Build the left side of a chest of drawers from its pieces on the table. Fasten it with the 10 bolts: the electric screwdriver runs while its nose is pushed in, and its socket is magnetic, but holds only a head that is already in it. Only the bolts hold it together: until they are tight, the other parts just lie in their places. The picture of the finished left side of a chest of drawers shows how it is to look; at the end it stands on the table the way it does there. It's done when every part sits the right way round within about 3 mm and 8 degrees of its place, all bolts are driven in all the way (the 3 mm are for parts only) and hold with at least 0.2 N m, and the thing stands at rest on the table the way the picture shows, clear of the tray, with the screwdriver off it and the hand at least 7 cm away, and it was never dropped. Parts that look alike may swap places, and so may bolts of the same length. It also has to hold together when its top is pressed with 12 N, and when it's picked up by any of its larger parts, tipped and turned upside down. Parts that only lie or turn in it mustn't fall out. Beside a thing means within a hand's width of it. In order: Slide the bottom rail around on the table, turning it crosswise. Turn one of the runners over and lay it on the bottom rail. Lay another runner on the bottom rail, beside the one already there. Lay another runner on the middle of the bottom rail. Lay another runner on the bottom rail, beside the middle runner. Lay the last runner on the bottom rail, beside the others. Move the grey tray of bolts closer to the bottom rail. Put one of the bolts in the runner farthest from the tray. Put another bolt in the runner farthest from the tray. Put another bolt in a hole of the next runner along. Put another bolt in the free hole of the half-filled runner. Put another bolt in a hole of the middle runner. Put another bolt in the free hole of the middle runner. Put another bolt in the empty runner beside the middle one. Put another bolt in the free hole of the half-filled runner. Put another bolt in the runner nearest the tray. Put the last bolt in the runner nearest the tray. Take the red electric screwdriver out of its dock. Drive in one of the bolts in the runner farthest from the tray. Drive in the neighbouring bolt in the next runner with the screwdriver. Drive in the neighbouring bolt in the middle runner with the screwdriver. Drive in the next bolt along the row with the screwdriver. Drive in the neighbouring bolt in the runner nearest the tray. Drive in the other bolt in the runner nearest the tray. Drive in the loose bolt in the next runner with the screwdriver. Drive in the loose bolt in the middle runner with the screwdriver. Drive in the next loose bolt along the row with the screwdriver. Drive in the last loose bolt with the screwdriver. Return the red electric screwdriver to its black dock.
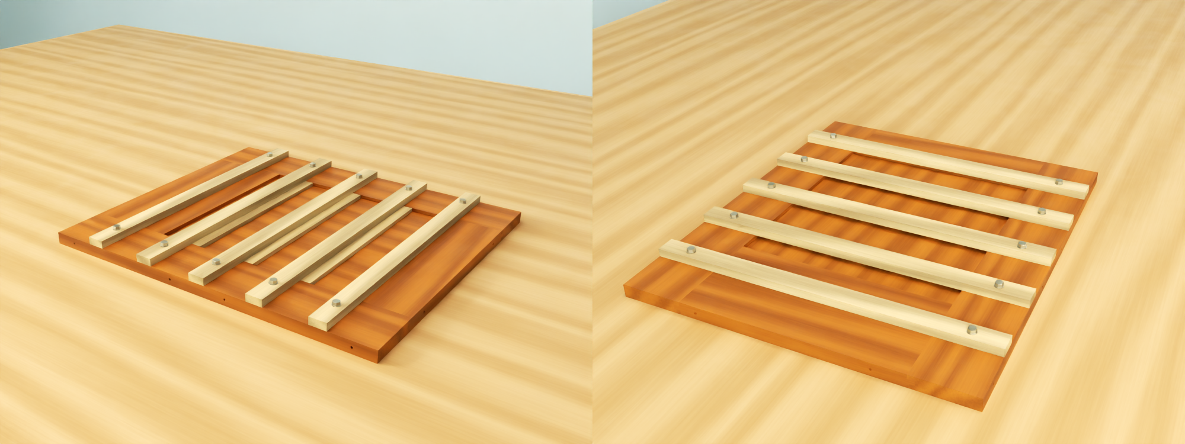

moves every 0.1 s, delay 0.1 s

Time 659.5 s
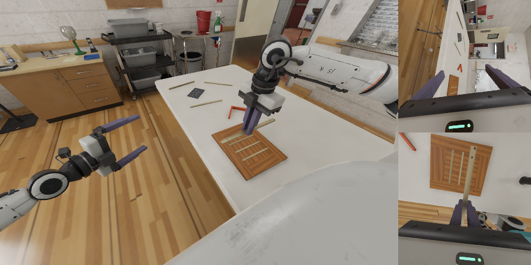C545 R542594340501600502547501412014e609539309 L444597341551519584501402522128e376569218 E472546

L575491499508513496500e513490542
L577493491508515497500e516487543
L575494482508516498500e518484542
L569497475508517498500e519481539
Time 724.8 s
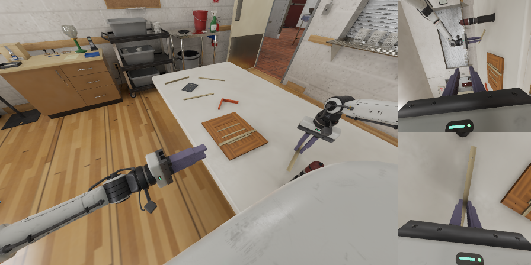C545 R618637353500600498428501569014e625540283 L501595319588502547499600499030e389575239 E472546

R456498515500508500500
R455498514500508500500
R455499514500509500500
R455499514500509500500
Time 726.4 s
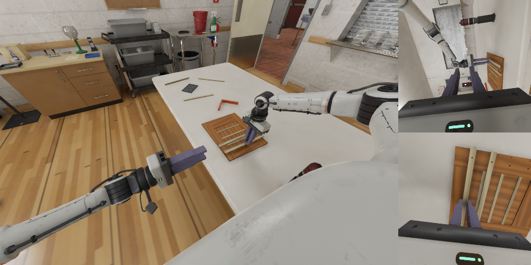C545 R564645371500600499456501590014e603547314 L501597319588502547498600499030e389576239 E472546

hold
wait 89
R500501500
R500502500
R500503500
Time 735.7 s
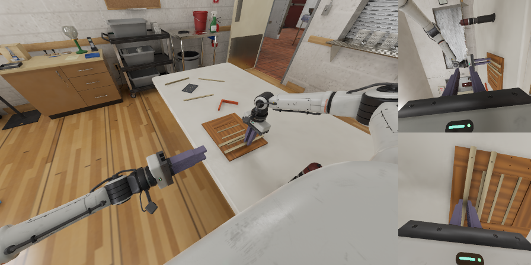C545 R564645371499600499456501590014e603548314 L501597319588502547498600499030e389576239 E472546

R500503500
R500503500
R500503500
R500503500
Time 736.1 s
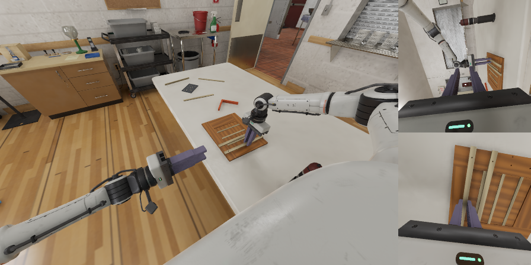C545 R563647371499600499456501590014e603548314 L501597319588502547498600499030e389576239 E472546

R500503500
hold
R500503499
hold
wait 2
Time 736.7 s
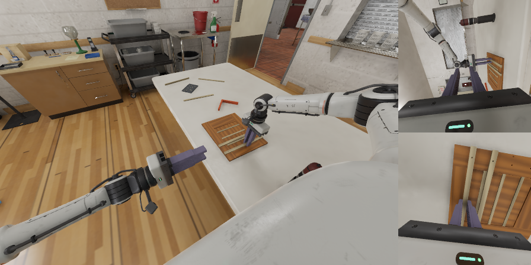C545 R563647371499600499456501590014e603548315 L501597319588502547498600499030e389576239 E472546

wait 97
R500503500499500500514
R500503500499500500513
R500503499500500500500
hold
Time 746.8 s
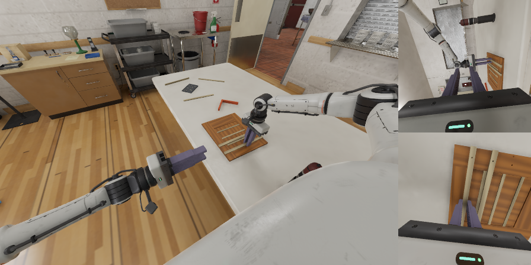C545 R564647371500600498456501590014e602549315 L501597319588502547498600499030e389576239 E472546

hold
hold
hold
R501498501
R500494501500500500509
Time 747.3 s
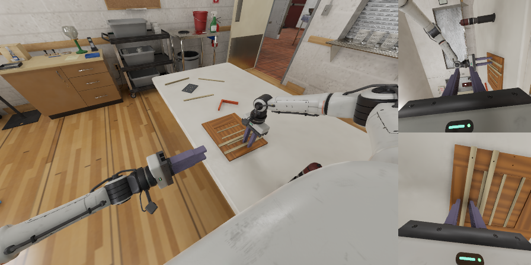C545 R564648371499600498456501590027e602548315 L501597319588502547498600499030e389576239 E472546

R500487500
R500480500500501500500
R500470500500502500500
R501463499500503500500
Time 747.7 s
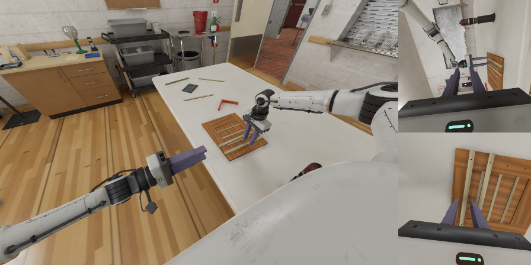C545 R563641371499600498457501590037e604547314 L501597319588502547498600499030e389576239 E472546

R501461499500504500500
R502464499500505500500
R501473500499504500500
R501483500499502500500
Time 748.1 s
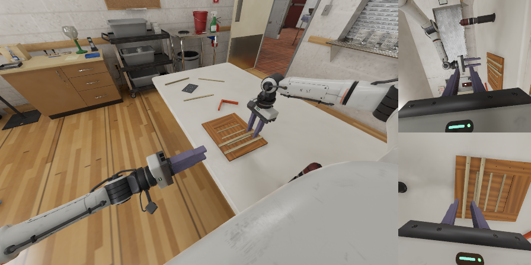C545 R564625371499600499462500593037e608543310 L501597319588502547499600499030e389576239 E472546

R500492500
R500497500
hold
hold
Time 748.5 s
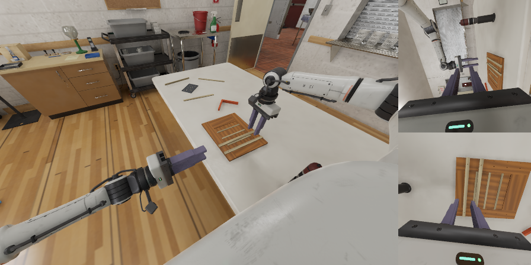C545 R564621371499600498463501593037e608542310 L501597319588502547498600499030e389576239 E472546

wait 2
B501500500
B506500500
B515500500
B524500500
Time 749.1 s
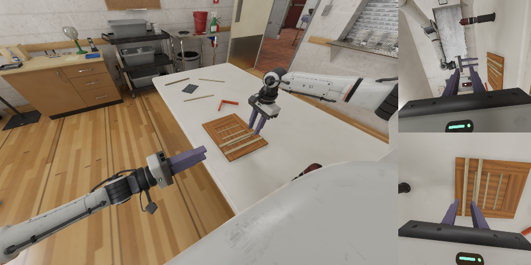C545 R564621371499600499463501593037e608543310 L501597319588502547498600499030e389576239 E472546

B532500499
R500501500500501500500 B539500499
B545500499
B551500499
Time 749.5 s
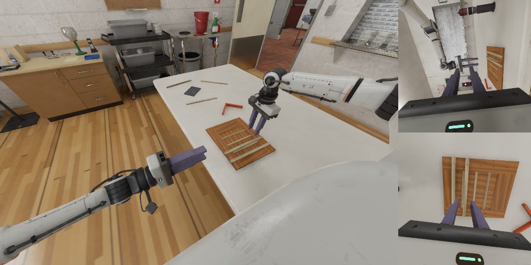C545 R564621371499600499464501593037e609543308 L501597319588502547498600499030e390576237 E472546

B557500499
B562500499
B566500499
B568500499
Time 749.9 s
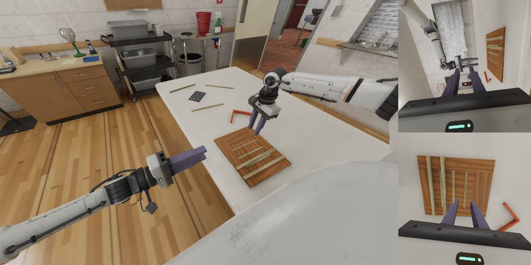C545 R564621371499600499464501593037e610542307 L501597319588502547498600499030e391576235 E472546

L501500500 B569500499
B569500499
R501500500 B569500499
B568500499
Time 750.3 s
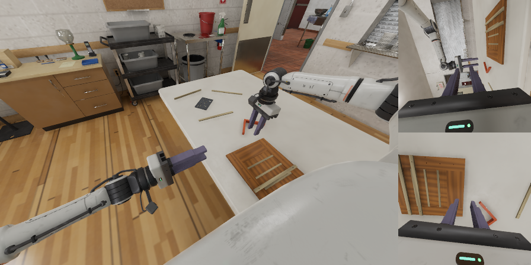C545 R564621370499600499464501593037e610542306 L501597319588502547498600499030e391576235 E472546

B565500499
B561500499
B556500499
B551500499
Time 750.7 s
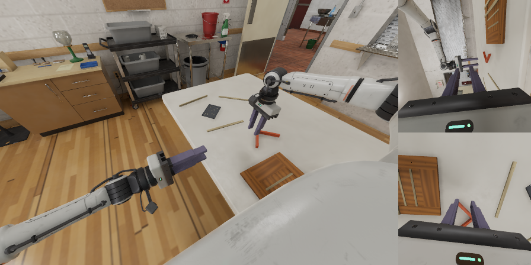C545 R565621370499600498464501593037e610542307 L501597319588502547498600499030e391576236 E472546

B544500499
B537500499
B530500500
R499499500 L499500499 B522500500
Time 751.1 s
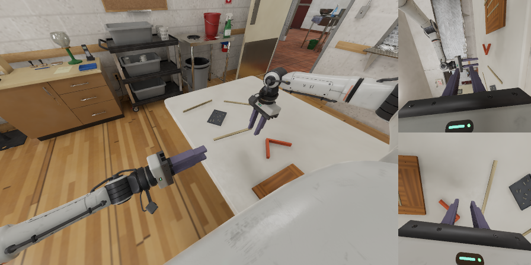C546 R565621370499600498464501593037e609542308 L501597319588502547498600499030e390576237 E472546

L499500500 B514500500
hold
L501499499
hold
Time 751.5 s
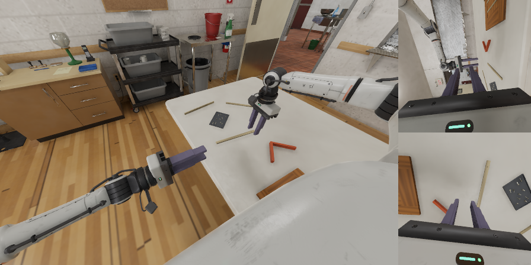C546 R564621371499600498464501593037e608542310 L501597319588502547499600499030e389576239 E472546

hold
hold
hold
hold
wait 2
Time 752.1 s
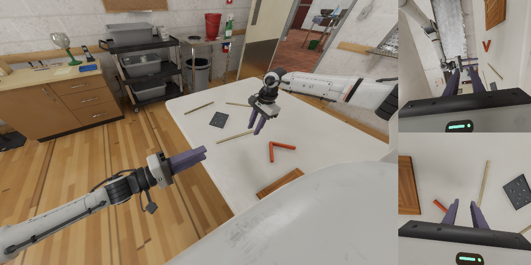C545 R564621371499600499464501593037e608542310 L501597319588502547498600499030e389576239 E472546

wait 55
R499502501
R497506506
R495513512
R491522519
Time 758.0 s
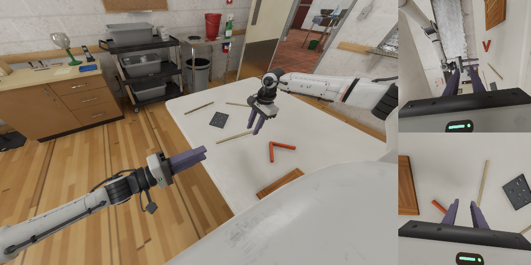C545 R563624373499600499464501593037e606543312 L501597319588502547498600499030e389576239 E472546

R488529524
R487531527
R488531526
R490529521
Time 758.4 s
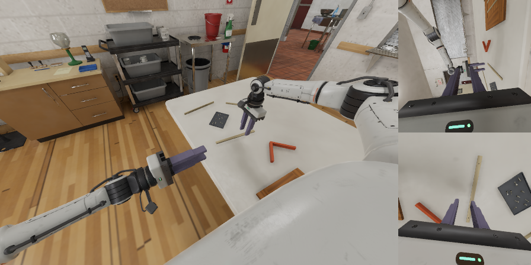C545 R559635383499600498464502593037e597547319 L501597319588502547498600499030e389576239 E472546

R493525514
R497520507
R499516503
R500512501
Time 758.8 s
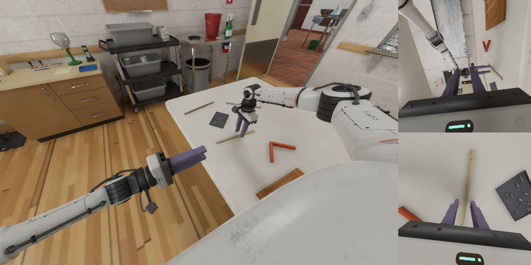C545 R556647388499600498464501593037e587553324 L501597319588502547498600499030e389576239 E472546

R500509500
R501506500
R500504500
R500502500
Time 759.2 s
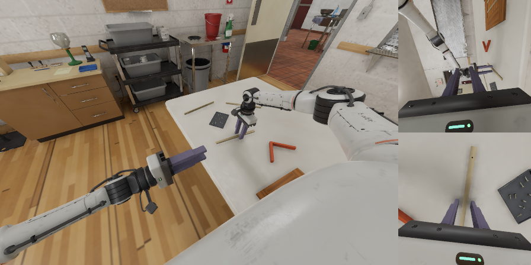C545 R556650388499600498464501593037e586555324 L501597319588502547498600499030e389576239 E472546

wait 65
R500500500500500500464
hold
hold
hold
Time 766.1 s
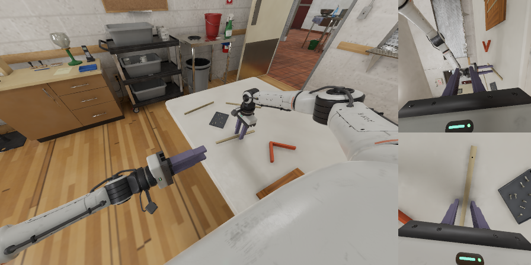C545 R556650388499600499464501593028e586555324 L501597319588502547498600499030e389576239 E472546

hold
hold
hold
R500497501
R500492501
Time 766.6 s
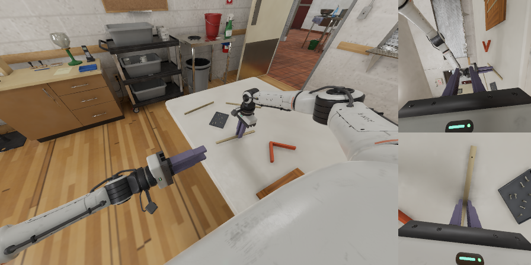C545 R556649388499600499464501593014e586555324 L501597319588502547498600499030e389576239 E472546

R500486499
R502483496
R506483487500499500500
R512485477
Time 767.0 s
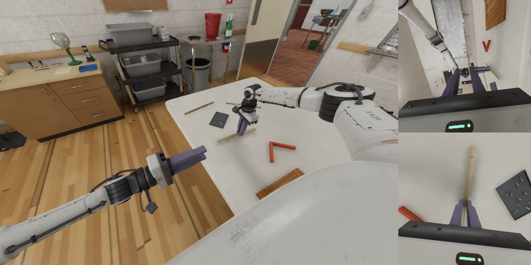C545 R557643386499600499464501593014e591551322 L501597319588502547499600499030e389576239 E472546

R517490468499499500500
R519494462499498500500
R521496458499498500500
R522496456499498501500
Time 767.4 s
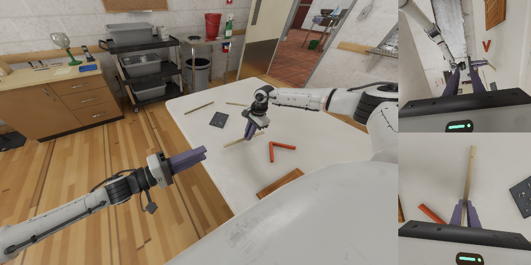C545 R565639370500600500461500592014e607547311 L501597319588502547499600499030e389576239 E472546

R523496456
R523496456499499500500
R522497457499498500500
R521497458499498500500
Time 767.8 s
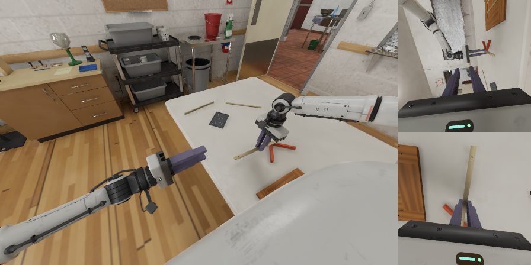C545 R574637353499600500460500591014e617543299 L501597319588502547499600499030e389576239 E472546

R521497458499498500500e519490463
R522497457
R520496461499499500500e514490461
R518496465499498500500
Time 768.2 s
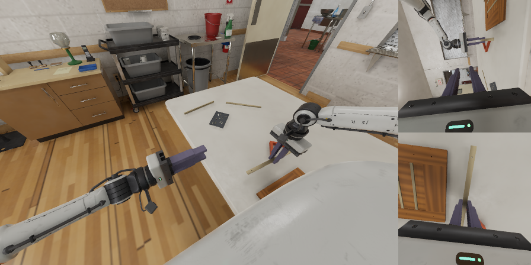C545 R584635333499600499457500590014e627536278 L501596319588502547499600499030e389576239 E472546

R513497473
R510498481
R505500491
hold
